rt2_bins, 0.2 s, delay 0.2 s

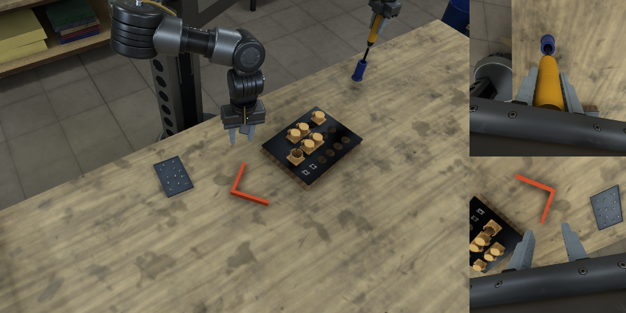R 511 -379 267, 0 0 -100, -64 -77 0, 41. L 597 405 251, 0 0 -100, 91 -42 0, 30. Base. Camera 863 -928 1047, -34 50 -80, 81 59 3

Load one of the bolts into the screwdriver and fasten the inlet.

0 128 128 128 128 128 128 160 128 128 129 128 128 128 255 128 128 128
